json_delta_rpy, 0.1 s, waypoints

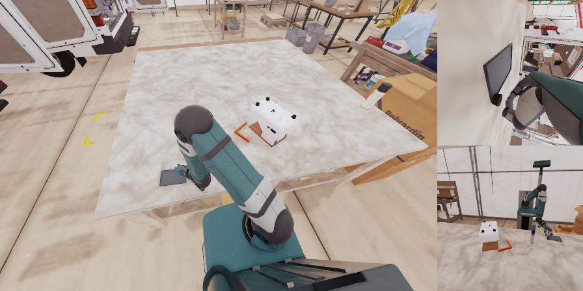R 451 291 38, 79 -4 -61, 9 99 4, 0, tips 18 41 106, 19 53 108, 7 45 63. Base. Camera 13 161 788, 59 -10 -80, -17 -99 0

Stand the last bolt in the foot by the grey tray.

{"arm": {"position": {"x": -1.9, "y": 0.7, "z": 1.7}, "rotation": {"roll": 4.4, "pitch": 11.1, "yaw": -6.2}, "thumb": {"thumb_x": 0.0, "thumb_y": 3.7, "thumb_z": -2.2}, "index": {"index_x": 0.9, "index_y": -2.8, "index_z": -2.6}, "middle": {"middle_x": 0.0, "middle_y": -0.7, "middle_z": 0.7}}, "base": {"forward": 0.1, "left": 0.0, "turn_left": -0.1}}
